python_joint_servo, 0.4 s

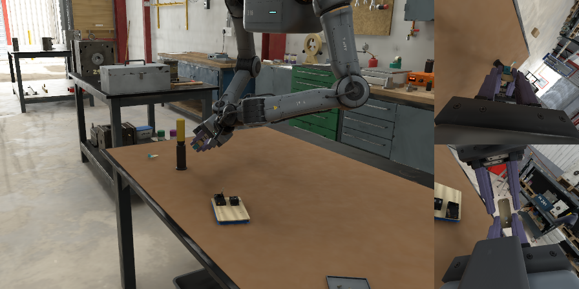R joints -25 16 -27 90 -11 22 -53, 331 -25 169, 75 65 -12, 51 -44 74, 21. L joints -8 23 -26 102 -50 -22 -59, 331 7 187, 21 -77 -61, 51 -45 73, 36. Torso joints 628. Base. Camera 944 1218 594, -47 -84 -29, -87 49 1
right.servo_j([-0.439, 0.272, -0.473, 1.569, -0.186, 0.387, -0.918])
right.gripper.move(0.021)
left.servo_j([-0.138, 0.404, -0.457, 1.786, -0.865, -0.376, -1.035])
left.gripper.move(0.036)
torso.move(0.628)
base.move(0.000, 0.000, 0.000)

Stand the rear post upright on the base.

right.gripper.move(0.013)
left.servo_j([-0.137, 0.404, -0.458, 1.788, -0.865, -0.381, -1.034])
left.gripper.move(0.013)
